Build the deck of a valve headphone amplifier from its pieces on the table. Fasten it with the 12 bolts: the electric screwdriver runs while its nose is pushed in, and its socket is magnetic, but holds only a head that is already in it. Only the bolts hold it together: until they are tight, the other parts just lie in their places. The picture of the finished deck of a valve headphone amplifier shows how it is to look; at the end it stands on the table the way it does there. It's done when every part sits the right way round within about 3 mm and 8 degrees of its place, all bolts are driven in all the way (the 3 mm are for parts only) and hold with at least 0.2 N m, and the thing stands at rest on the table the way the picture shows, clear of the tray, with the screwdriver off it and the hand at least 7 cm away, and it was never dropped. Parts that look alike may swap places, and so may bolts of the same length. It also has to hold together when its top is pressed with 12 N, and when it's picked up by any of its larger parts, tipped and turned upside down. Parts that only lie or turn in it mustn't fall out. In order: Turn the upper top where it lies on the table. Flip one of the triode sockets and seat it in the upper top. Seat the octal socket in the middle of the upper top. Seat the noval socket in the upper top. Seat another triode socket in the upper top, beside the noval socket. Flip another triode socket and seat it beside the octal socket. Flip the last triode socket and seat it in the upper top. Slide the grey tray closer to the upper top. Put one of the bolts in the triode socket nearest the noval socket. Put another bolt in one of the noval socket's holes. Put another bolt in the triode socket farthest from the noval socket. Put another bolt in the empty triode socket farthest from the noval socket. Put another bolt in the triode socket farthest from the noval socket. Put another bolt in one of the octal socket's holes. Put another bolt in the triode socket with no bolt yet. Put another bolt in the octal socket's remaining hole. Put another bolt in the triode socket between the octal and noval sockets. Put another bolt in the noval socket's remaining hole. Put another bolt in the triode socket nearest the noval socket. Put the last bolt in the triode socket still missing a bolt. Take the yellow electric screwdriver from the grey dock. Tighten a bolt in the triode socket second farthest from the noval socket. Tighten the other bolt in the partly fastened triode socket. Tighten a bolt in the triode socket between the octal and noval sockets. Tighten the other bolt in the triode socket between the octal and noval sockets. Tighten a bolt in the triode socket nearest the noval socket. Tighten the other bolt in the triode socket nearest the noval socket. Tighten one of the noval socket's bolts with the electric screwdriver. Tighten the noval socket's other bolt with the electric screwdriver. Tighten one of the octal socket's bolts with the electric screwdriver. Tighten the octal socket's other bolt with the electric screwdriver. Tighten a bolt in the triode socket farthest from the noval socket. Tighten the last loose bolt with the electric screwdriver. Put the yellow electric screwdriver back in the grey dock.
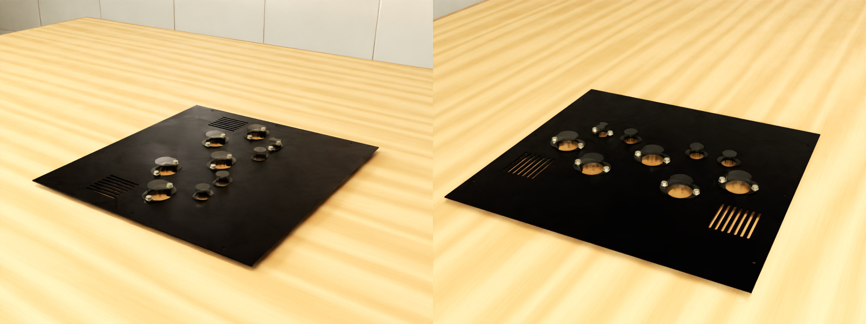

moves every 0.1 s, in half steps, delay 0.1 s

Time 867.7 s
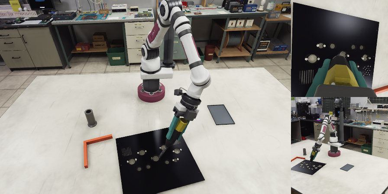C537 R520636363464589473411458480033

R506496503
R502488502503500492500
R494480497503500488500
R486476495503500486500
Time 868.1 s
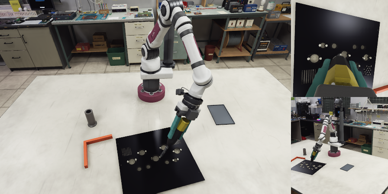C537 R521636364466590473411460480033

R476472494503500486500
R463472490504500482500
R447476483506500474500
R436482478507500469500
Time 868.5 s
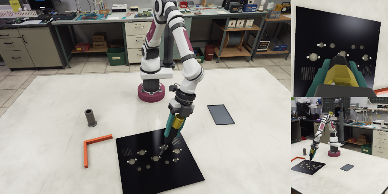C537 R517631362476594476407471479033

R434488476507500469500
R442496478505500472500
R453504485504500478500
R471504491503500486500
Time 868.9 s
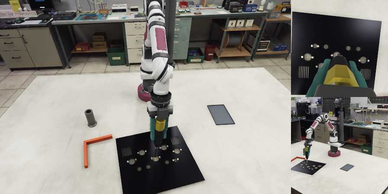C537 R504629358498598481403494478033

R486502497
hold
R500498500
hold
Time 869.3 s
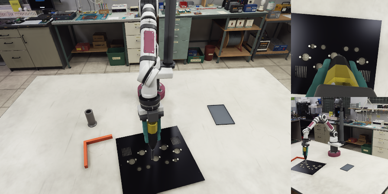C537 R500630357504598482402500478033

hold
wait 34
R498500502
R493504509
R491510515
